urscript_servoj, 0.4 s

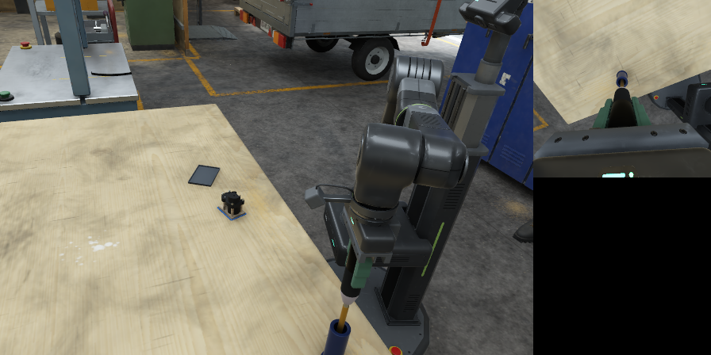R joints -73 38 43 0 99 -107, 292 547 1015, 0 0 -100, 0 -100 0, 33. Torso joints 280. Base. Camera 494 1000 1488, -8 -84 -54, -100 5 6
servoj([-1.2781, 0.6630, 0.7419, 0.0030, 1.7341, -1.8617])
rq_move(179)
set_torso([0.280])
set_base([0.000, 0.000, 0.0000])

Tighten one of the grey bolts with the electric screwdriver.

servoj([-1.2774, 0.6728, 0.6092, 0.0033, 1.8581, -1.8617])
rq_move(255)
